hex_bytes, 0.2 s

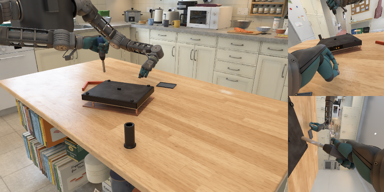R -153 231 1091, 87 44 -21, 36 -29 89, 0, tips 65 96 78, 21 32 75, 5 29 62, -11 30 64. L -29 468 1419, -43 89 -13, 18 23 96, 0, tips 18 -41 105, 19 -54 107, 7 -45 63, -10 -43 56. Base. Camera 521, 0 38 92, 100 1 0

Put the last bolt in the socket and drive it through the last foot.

8869EE8F079385A8BCFFF8008008008008008008008008008008008008397DA7DE8F786C68FFFF800800800800800800800800800800800800800800800
